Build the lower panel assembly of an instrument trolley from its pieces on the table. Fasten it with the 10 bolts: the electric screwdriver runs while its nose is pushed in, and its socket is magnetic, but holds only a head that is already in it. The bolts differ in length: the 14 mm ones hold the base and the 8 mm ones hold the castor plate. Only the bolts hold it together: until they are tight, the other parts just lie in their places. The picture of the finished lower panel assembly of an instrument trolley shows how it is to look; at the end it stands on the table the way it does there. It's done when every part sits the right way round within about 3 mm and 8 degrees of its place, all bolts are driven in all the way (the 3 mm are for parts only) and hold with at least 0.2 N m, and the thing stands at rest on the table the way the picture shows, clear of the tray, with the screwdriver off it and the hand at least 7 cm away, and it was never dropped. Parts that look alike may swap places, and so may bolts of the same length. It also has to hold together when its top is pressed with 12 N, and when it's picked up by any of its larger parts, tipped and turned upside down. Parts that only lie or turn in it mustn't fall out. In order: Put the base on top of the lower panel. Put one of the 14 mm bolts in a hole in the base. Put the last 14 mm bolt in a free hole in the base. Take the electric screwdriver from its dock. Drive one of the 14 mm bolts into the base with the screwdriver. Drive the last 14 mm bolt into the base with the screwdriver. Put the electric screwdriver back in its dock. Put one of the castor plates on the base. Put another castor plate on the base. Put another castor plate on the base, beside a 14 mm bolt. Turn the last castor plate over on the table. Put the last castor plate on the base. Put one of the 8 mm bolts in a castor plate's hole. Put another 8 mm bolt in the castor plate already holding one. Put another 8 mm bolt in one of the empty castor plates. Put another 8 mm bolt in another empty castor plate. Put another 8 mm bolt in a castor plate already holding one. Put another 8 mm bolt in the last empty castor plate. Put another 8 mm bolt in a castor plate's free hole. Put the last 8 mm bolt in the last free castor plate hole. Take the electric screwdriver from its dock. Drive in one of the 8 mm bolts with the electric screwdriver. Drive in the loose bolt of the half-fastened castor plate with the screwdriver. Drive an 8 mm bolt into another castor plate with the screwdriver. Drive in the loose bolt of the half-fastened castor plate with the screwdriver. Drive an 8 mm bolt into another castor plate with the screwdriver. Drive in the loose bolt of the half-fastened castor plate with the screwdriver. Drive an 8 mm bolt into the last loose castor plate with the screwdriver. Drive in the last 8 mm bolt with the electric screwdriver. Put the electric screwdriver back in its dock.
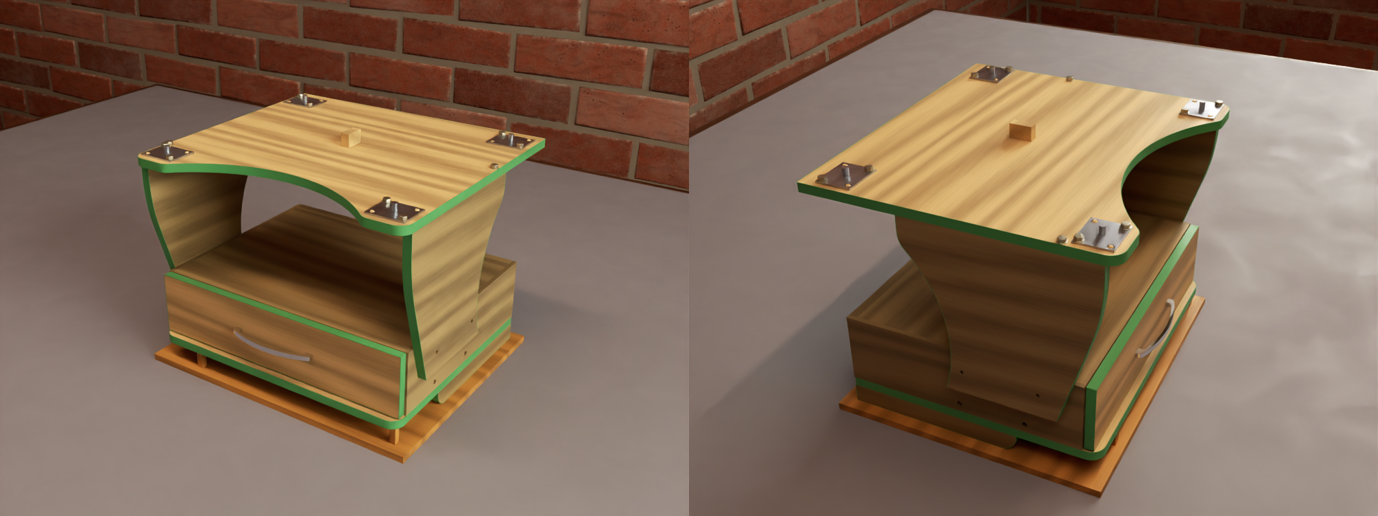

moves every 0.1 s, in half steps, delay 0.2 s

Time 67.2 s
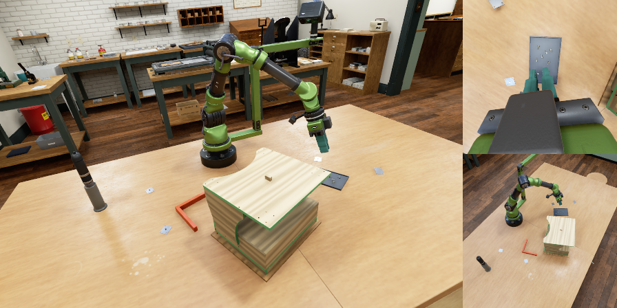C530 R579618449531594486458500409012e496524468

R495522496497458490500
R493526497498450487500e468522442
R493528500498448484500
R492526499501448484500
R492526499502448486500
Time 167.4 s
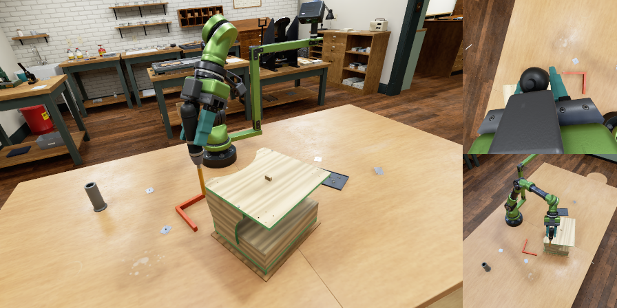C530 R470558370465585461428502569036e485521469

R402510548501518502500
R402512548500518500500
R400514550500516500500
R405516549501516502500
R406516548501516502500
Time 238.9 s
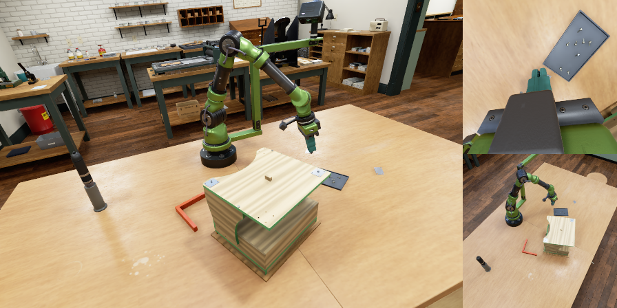C530 R570623464525597502508500400003e495520482

R443436448500512500500
R442438446498512501500
R439438443500512503500
R436440442501512502500
R436442442500512500500
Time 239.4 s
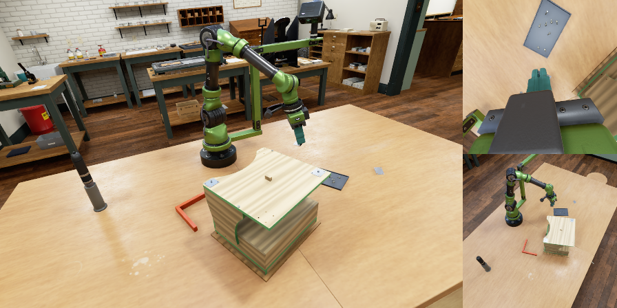C530 R554606450525597499496500400003e481516491

R435448441500510500500
R433454437500510503500
R430464437500512503500
R430474437500512500500
R436486442500510500500
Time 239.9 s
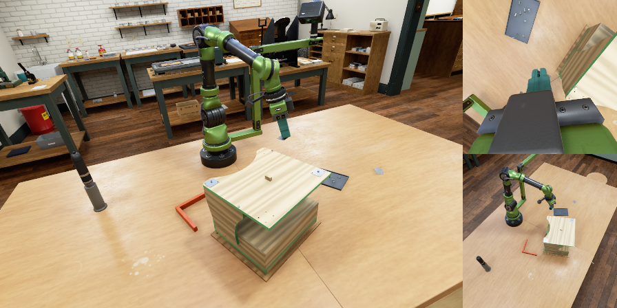C530 R536591434525597497486501401003e476515495

R446498452500508503500
R463508465498506501500
R479512481500504500500
R491512491
R499508498
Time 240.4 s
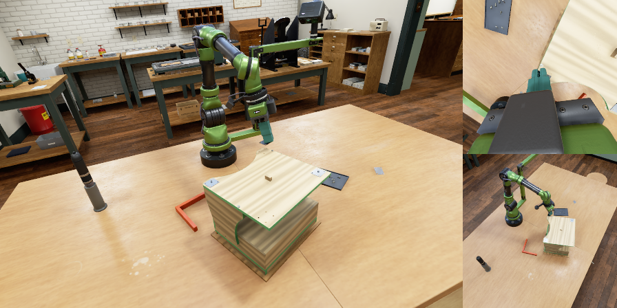C530 R522590421524597495478501402003e476515492

hold
hold
R500500500
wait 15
R500502500
R501506502
R501510502
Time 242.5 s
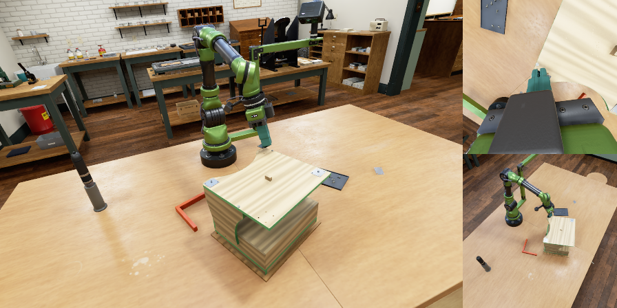C530 R522591421524597495478501402003e477515492

R501514502
R500516503500498500500
R501512502
R500508500
hold
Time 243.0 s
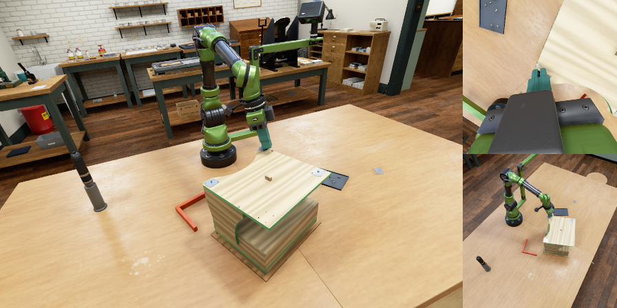C530 R522594421524597496479501402003e477515491

R500502500
hold
R500502500
hold
hold
hold
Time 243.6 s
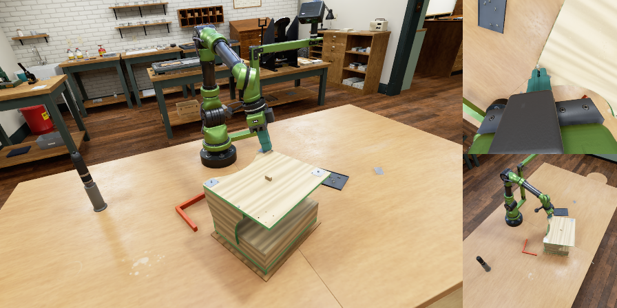C530 R522595421524597496479501402003e477515491

hold
hold
hold
R499502498
hold
hold
R502500499
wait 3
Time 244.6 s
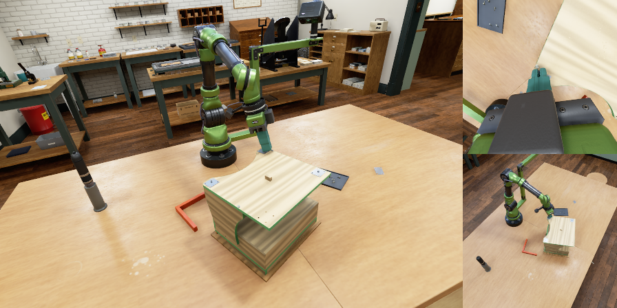C530 R522596421524597496479501402003e477515491

R498500501
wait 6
R500500500500500500514
R500502500500500500512
hold
R500500500
hold
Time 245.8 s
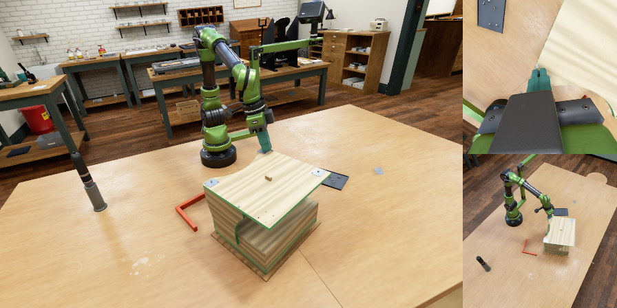C530 R522596421524597495479501402009e477515491

hold
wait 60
R500496500
R503490500
R510484503499498498500
R525482507499496498500
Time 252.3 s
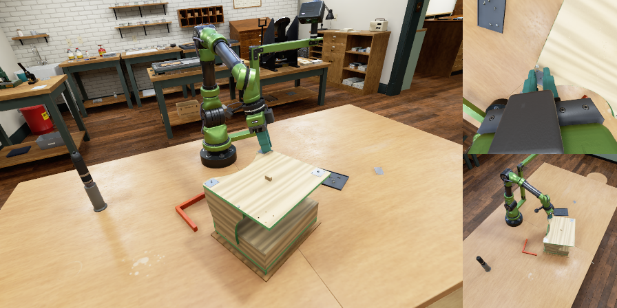C530 R522595421524597495479501402015e477515491

R545482512500494497500
R568486515500490497500
R588490520499488496500
R601500521499486496500
R604510521499484496500
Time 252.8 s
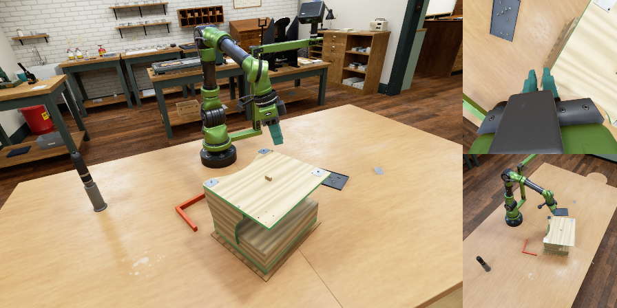C530 R537591425527596497486501401015e479516489

R602518523499484496500
R604524524499486496500
R604530524500486493500
R602536525500484493500
R599538525501484494500e558526468
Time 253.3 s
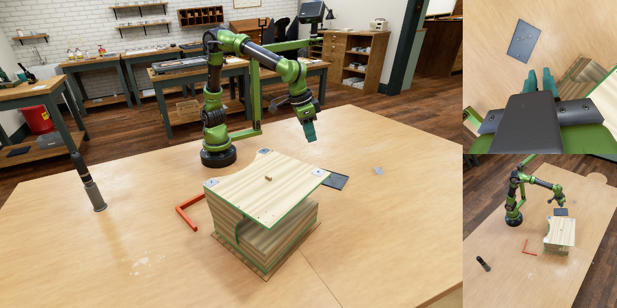C530 R565596431531595501500501400015e490519478

R596540524501486494500
R595542523498486494500
R596544520498486494500
R596546520501484494500
R594546521501484494500
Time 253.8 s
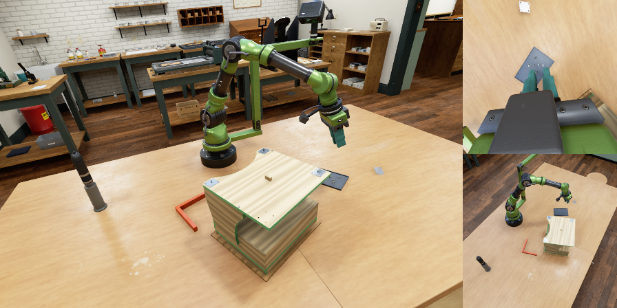C530 R591607437534594505514501401015e507528469

R593546520501486494500
R594548521501486494500
R594548521501484494500
R593544520500484493500
R588542516501486494500
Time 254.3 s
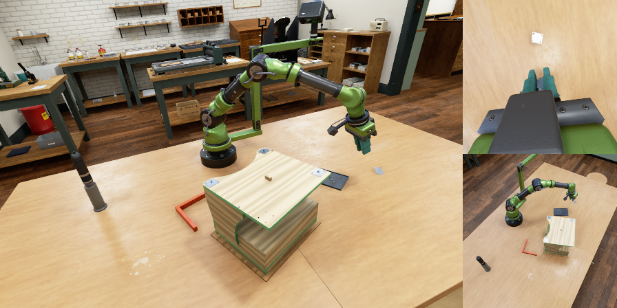C530 R617620444537592512528501404015e526546464

R578538516501488494500
R562534515499492496500
R540528508500494497500
R521522502
R509512499
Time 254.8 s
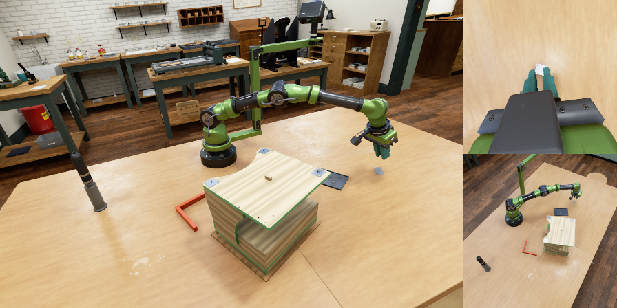C530 R635629448538591517538501407015e540569465

R503506500499500498500
hold
hold
hold
hold
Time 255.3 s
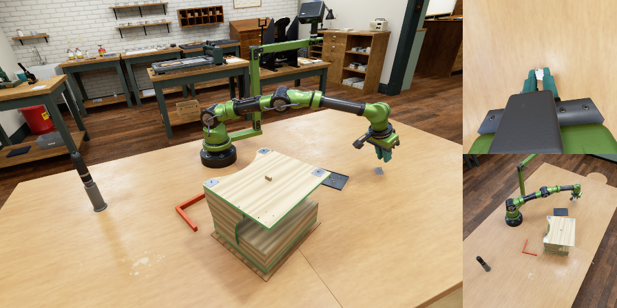C530 R636631448539591517538501408015e541571465

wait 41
R496502501500498503500
R490502503497494507527
R479502508492486513500
R464504511488478521500
R451504513484470526500
R440504516481466531500
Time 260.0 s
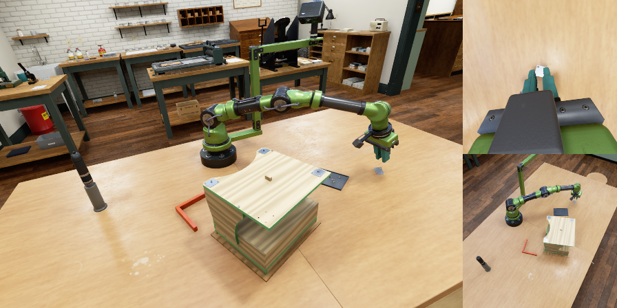C530 R633632449531594516545500411015e542571467

R436504517474462533500
R434504515472462533500
R437504515471462531500
R441506518469462529500
R454508515467462526500
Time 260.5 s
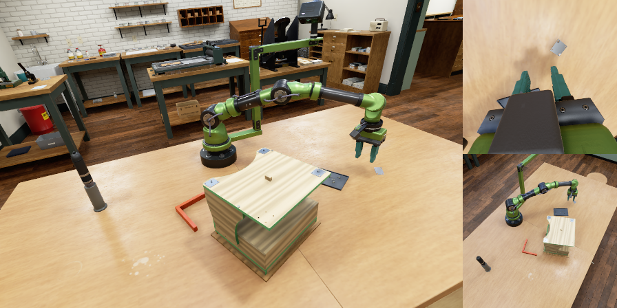C530 R617633453501600499572499430042e542562475

R473510510466462524500e503492532
R500510503464462521500e515520521
R525508497463462517500e525546521
R545506490462462515500e530562525
R554504483459462512500e530574528
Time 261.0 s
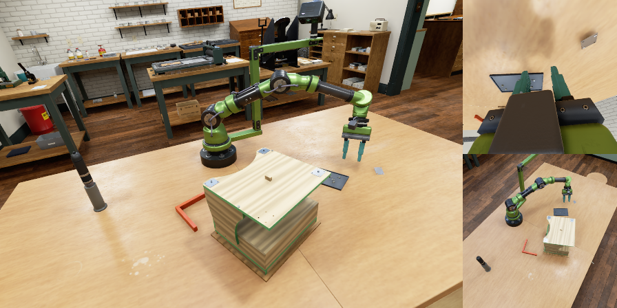C530 R610635455485593465592500460042e544563484

R561500478459462508500
R565496478459462505500e520570525
R562496480462464502500
R555500480466468500500e509550513
R545502487472472498500
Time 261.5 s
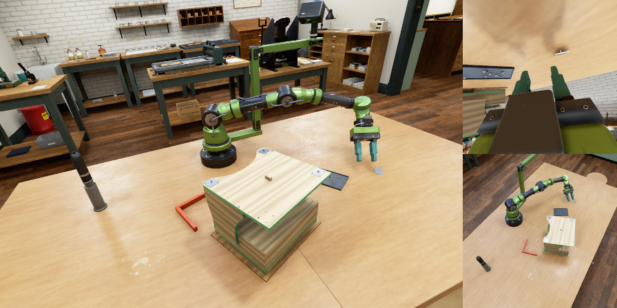C530 R625635451496572431600500495042e551582491

R530504491480482500500
R518504497489490498500
R507506500e501508494
hold
R502502499500500500500
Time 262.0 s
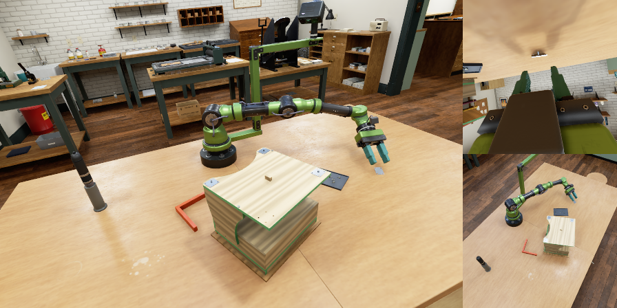C530 R634636448510558419599500513042e552588492

hold
hold
hold
hold
hold
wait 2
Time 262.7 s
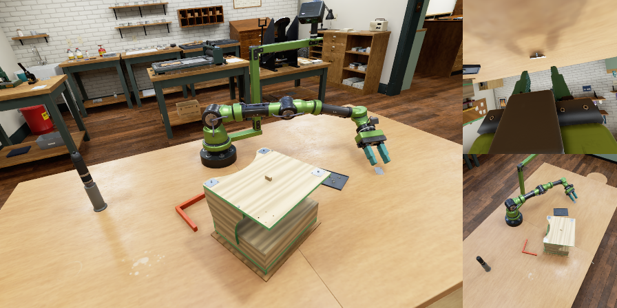C530 R634636448510558419599500513042e552589492

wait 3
R498502501
R498504501
R500506500
R500512500
R501516502
R500516500
R500516500
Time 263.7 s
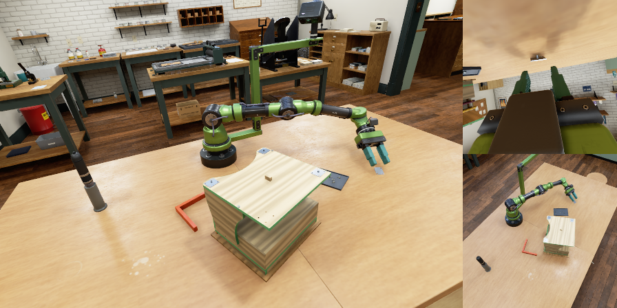C530 R634638448510558419599500513042e552591492

R500514500
R501512502
R501508502
hold
R500500500
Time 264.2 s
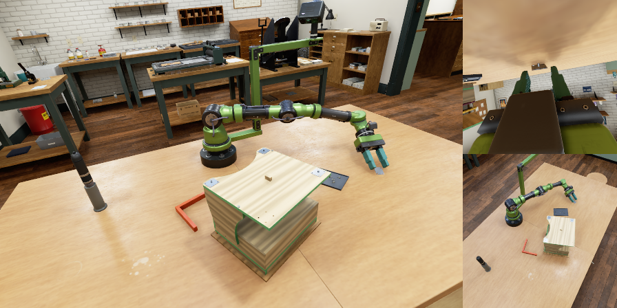C530 R634642448510558419599500513042e552594493

R500500500500500500484
hold
hold
hold
hold
hold
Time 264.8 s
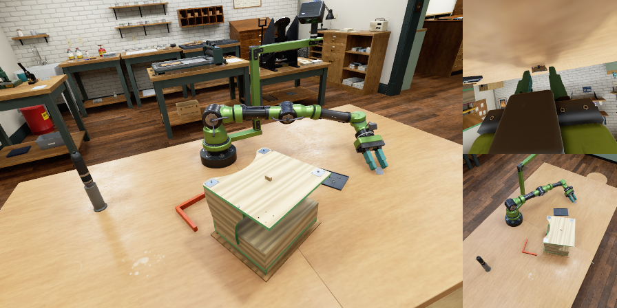C530 R634642448510558419599500513028e552594493

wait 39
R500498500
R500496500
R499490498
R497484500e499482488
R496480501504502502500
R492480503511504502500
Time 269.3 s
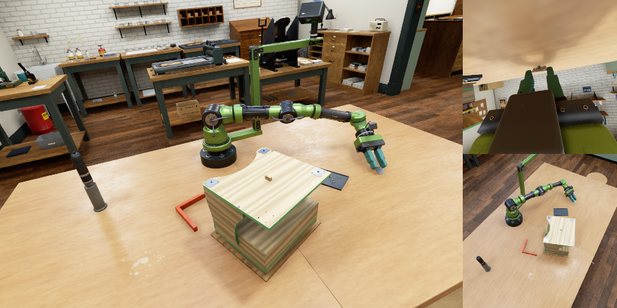C530 R634641448510557419599500513028e552592492

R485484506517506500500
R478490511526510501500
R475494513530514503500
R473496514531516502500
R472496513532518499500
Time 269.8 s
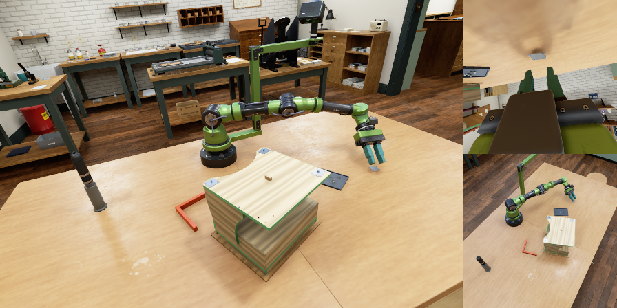C530 R630636450505570428600500506028e551584487

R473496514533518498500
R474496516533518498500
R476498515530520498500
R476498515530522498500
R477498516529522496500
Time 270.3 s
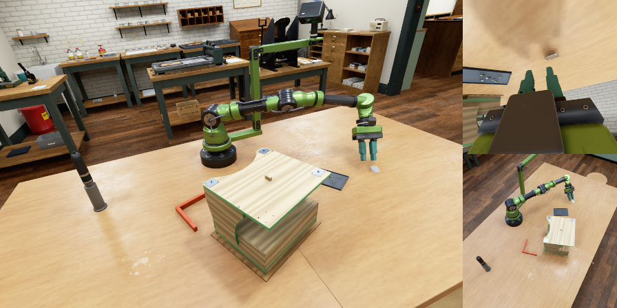C530 R623635454496588452599499490026e548577480

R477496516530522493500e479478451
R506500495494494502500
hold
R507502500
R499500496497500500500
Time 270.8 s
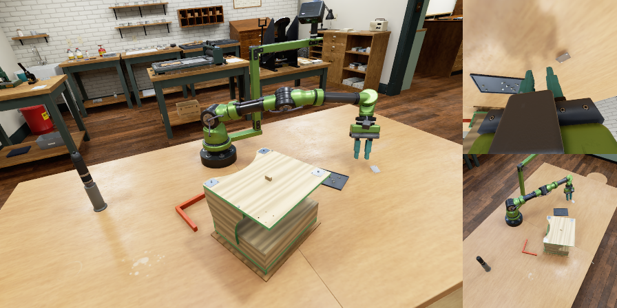C530 R621635456493593464598500481026e547576477

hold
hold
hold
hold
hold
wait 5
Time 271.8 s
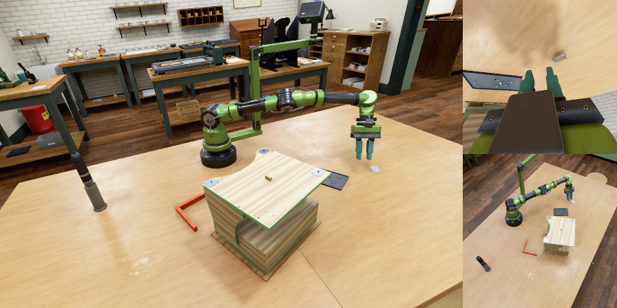C530 R621635456493592462598500482026e547576477

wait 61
R502500499497498500500
R506500498494492502513
R514498495487484502500
R521500492478478501500
R527500490471472501500
R532498489466466500500
R532500489467466499500
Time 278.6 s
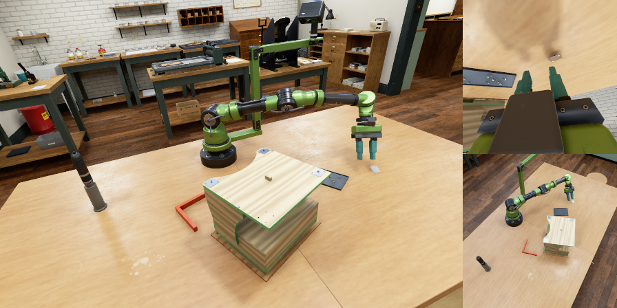C530 R624635454498587450600499495039e548577481

R530500491473470497500
R523504494480478497500
R514506495486486498500
R506506498
R502506499
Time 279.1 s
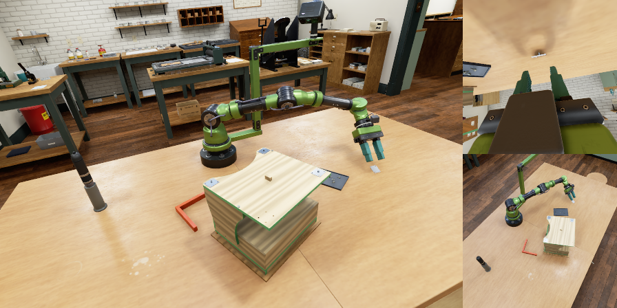C530 R631636452514572432598500521039e548575482

hold
hold
hold
hold
hold
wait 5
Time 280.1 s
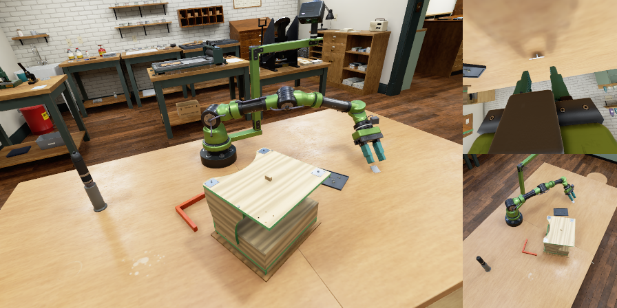C530 R632636452516571431597500522039e548576482

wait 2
R500502500
R500504500
R500510500
R500512500
R501516502
R501516502
R501516502
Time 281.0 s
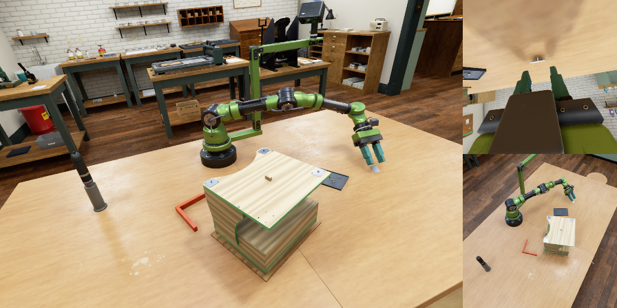C530 R632639452516571431597500522039e549577482

R500514500
R500510500
R499504498
R500502500
R500502500
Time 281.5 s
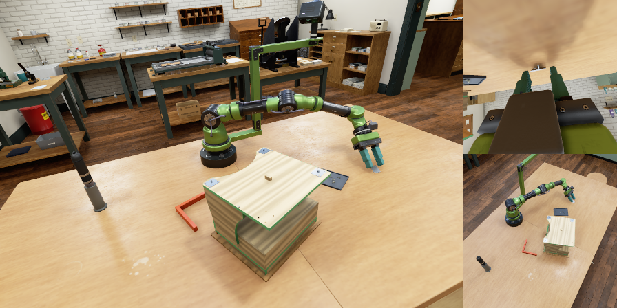C530 R632642452516571431597500522039e549579482

hold
R500500500500498500487
hold
hold
hold
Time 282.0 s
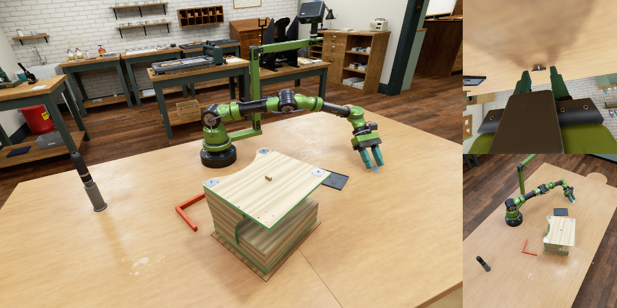C530 R632643452516571431597500523034e549579482

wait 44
R500498500
R500496500
R500488500
R498482501
R497472500
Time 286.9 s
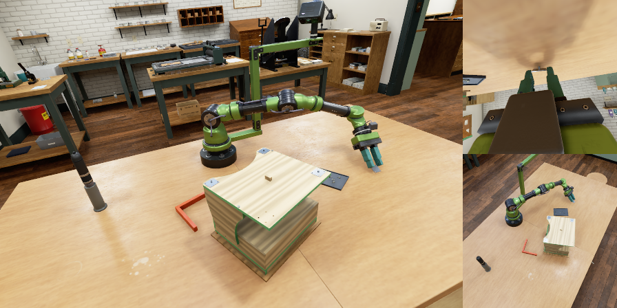C530 R632641452516571431597500523028e549578482

R499462498
R496448501
R487440507
R480438510
R475444510
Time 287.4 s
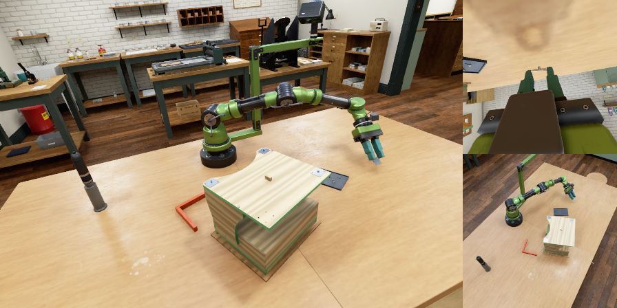C530 R630630452516571431597500523028e547570481

R478458511
R484474509
R491488504
R496494501
hold
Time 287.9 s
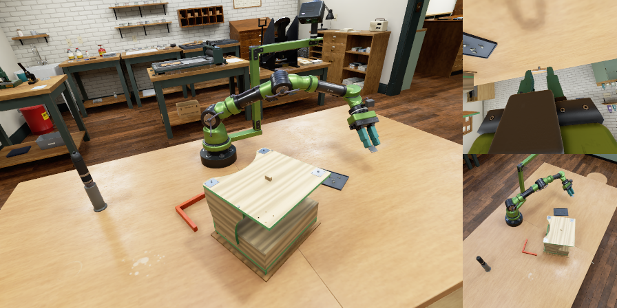C530 R626620455517571431597500523028e542560481

hold
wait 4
R497504500503502500500
R488512497506506501500
R477522495514512502500
R470528497522514504500
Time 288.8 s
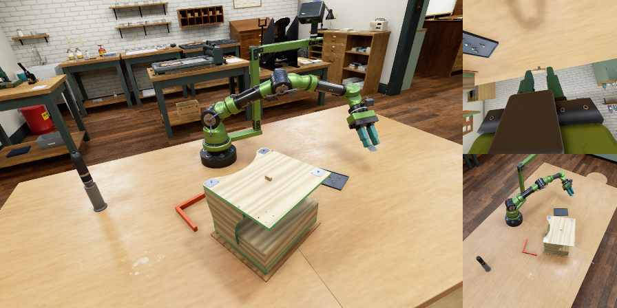C530 R625620455515572432598500522028e542559480

R464532498528516505500e489492478
R462532505535518504500
R464528511542518504500e485488472
R467524519547518503500
R470516524553516502500e479490464
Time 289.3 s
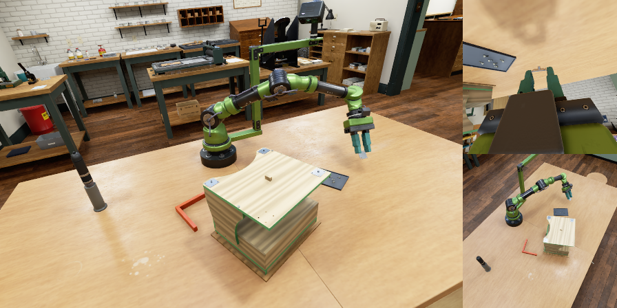C530 R616628455504587451600500507028e539558473

R475510530559514500500
R482498533562514497500e477498458
R488490535565514498500e479504461
R494478536565514495500e482508461
R498470536564512493500e482510461
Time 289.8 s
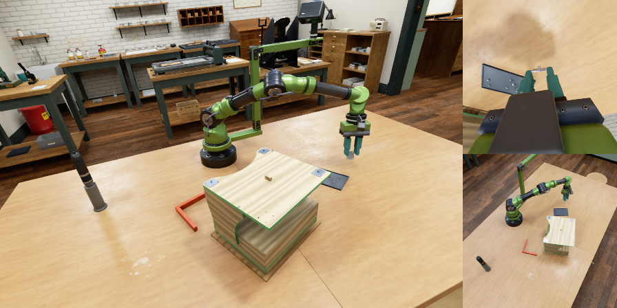C530 R609631462500600501600500493028e533556462

R504458529560512491500
R510448525556514492500e487510472
R513442518549514492500e491504484
R514440512540512491500
R513440505533512491500e493500490
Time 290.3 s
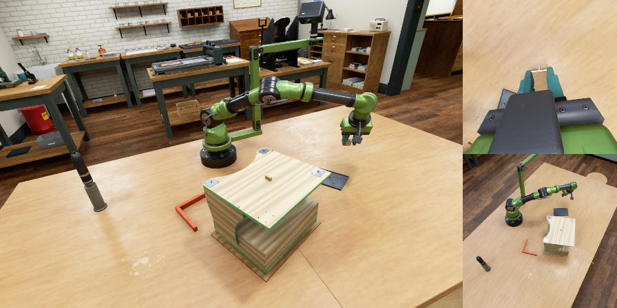C530 R610620470510584553598500480028e529559454

R513446501527510493500
R510458497518508494500
R505476497510504497500e498498501
hold
hold
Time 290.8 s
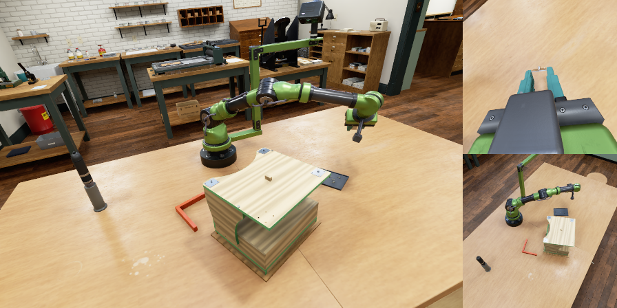C530 R614606471521567571596500471028e527559452

hold
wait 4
R498506501
R494516502
R491534504
R486554505
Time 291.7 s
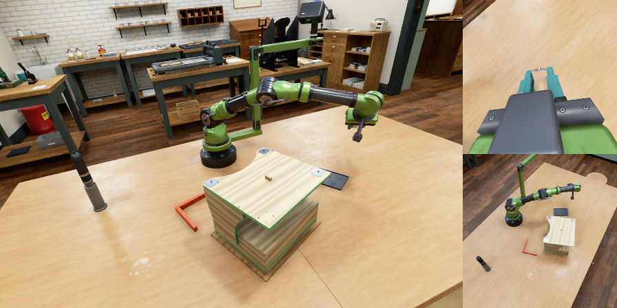C530 R613606471521567572596500472028e527558452

R483572507
R483582510
R484586509
R487582507
R491570501
